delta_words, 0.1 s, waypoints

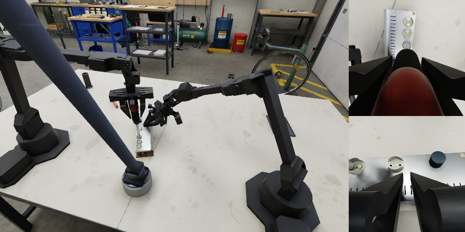R -125 519 618, -70 71 -9, -13 -1 99, 8. L -146 406 539, 1 100 0, -99 1 -15, 35. Camera 571, 0 60 80, 100 -1 0

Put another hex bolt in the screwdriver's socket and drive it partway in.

R right 0 tipaway 0 close 1 L up 16 tipaway 0 close 11
